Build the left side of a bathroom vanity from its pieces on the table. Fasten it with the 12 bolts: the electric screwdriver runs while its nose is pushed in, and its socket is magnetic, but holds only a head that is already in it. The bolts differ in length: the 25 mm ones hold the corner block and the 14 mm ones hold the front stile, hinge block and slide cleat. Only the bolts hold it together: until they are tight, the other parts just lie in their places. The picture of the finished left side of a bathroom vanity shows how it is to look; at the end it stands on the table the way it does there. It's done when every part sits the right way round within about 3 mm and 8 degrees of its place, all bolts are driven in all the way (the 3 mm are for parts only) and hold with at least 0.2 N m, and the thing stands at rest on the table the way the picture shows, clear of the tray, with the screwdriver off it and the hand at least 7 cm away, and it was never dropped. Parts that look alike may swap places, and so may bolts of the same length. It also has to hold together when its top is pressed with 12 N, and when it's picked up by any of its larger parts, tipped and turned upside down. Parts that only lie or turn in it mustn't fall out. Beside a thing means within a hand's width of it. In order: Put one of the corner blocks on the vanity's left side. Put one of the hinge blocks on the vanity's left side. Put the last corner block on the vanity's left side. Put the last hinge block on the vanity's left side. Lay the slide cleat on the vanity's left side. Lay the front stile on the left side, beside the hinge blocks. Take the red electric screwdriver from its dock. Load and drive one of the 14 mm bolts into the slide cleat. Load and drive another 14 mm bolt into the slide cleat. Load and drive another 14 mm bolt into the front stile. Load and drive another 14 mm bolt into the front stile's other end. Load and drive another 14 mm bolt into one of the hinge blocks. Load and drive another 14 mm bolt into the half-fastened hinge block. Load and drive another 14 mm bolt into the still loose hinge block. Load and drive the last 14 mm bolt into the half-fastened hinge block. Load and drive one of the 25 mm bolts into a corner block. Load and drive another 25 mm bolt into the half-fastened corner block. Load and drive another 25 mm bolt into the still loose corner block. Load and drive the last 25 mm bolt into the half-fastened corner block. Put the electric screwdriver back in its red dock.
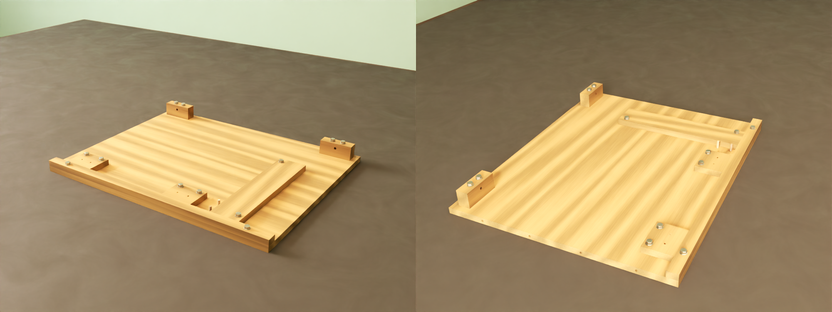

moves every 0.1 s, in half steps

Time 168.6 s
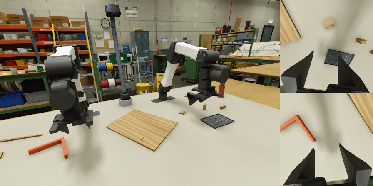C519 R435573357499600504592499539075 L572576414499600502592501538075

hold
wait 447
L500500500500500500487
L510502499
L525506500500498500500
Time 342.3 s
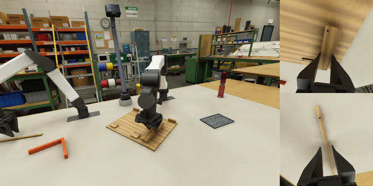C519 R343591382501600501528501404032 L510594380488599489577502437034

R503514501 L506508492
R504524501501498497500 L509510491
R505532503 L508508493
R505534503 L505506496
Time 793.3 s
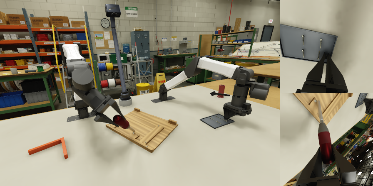C519 R479566354570569481569442545035 L615598408500600500594500534009

L498506501
L498506501
L497508497
L497510499
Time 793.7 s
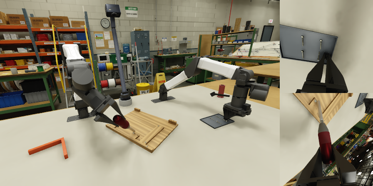C519 R479566354570569481569442545035 L615598408499600500594501534009

hold
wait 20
L497508499500500500491
hold
L500508500
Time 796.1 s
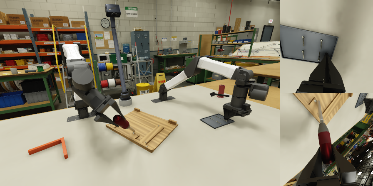C519 R479566354570569481569442545035 L614598408499600500594501534002

hold
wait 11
R515466493 L500504500
R517462494 L497496499
R526458496494498489500 L492486494500502500500
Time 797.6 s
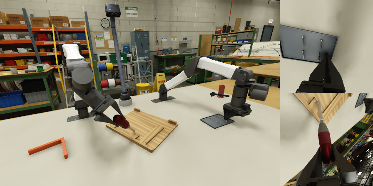C519 R480565354570569481568442545035 L614598408499600500594501534001

R540448499494496489500 L487468487495504497500
R559438506492494488500 L478454473489506493500
R581428515491492486500 L459446459482510489500
R598424522491492484500 L441448448477516489500
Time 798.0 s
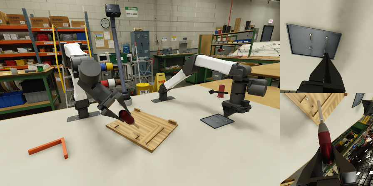C519 R487561356571568482567443547035 L610592404502600495595499530001

R609422529490490482500 L421456446473520488500
R613424536489490480500 L411464448470522487500
R613424542489490480500 L399470458469524489500
R611422547491492478500 L394474466470524491500
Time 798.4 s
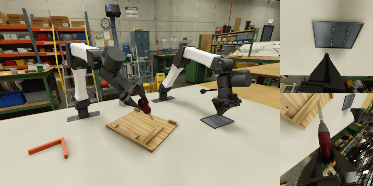C519 R505553363574565483562442552035 L594585393508597475599496516001

R605420549491492478500 L389476476468524492500
R597422550490492476500 L388478487468526492500
R580428543491494478500 L387482502466526494500
R561438537493496479500 L389488514467526496500
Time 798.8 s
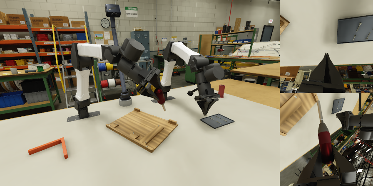C519 R519548371578561485558440556035 L576581390508590457600492502001

R540448525 L387492523466526499500
R525456513 L387494527466526499500
R518458504 L390498537466526501500
L397504545467528503500
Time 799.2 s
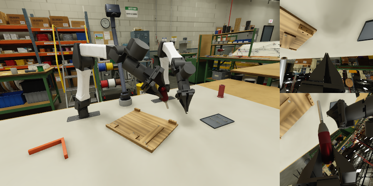C519 R523547376579560486556440556035 L552580394498575434598489485001

L407506550470526504500
L419506548473524503500
L438502535480518503500
L457498523486512503500
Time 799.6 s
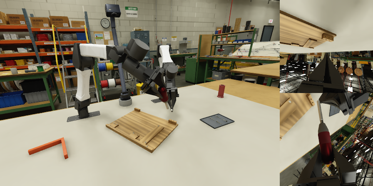C519 R523547376578560486557440556035 L537580402487564424595487473001

L476496510492506503500
L489496504
hold
hold
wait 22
